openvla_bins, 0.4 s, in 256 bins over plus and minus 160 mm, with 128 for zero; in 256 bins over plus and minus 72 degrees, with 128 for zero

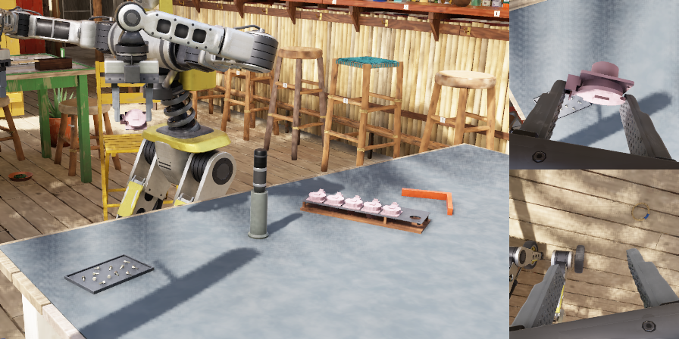R -730 -216 1852, -2 96 28, -89 -15 42, 64. L -262 -117 1436, -3 96 28, 98 -2 18, 55. Base. Camera 589, 2 -96 -29

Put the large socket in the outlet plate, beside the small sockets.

134 134 109 128 123 127 149 151 129 129 128 123 126 105 145 129 140
